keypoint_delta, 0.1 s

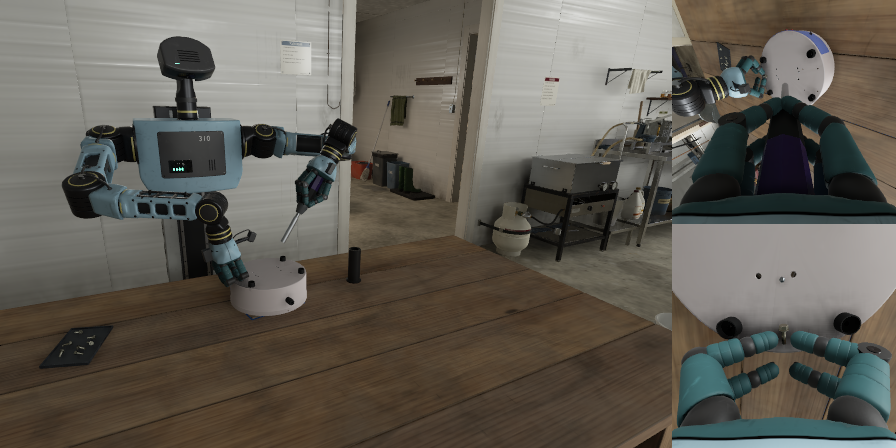R -262 477 954, 15 98 11, 57 0 -82, 10, tips 19 -13 109, 19 14 109, -19 13 109, -19 -13 109. L -80 276 1085, -46 82 -34, 74 57 37, 0, tips 21 4 130, 19 -8 132, -19 -6 131, -19 8 132. Base. Camera 1320, 1 30 95, 100 -2 0

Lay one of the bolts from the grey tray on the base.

R500501500502500497497500504t500503500i500497500m500497500r500503500 L500499500t498479487i500535475m500532477r500466476
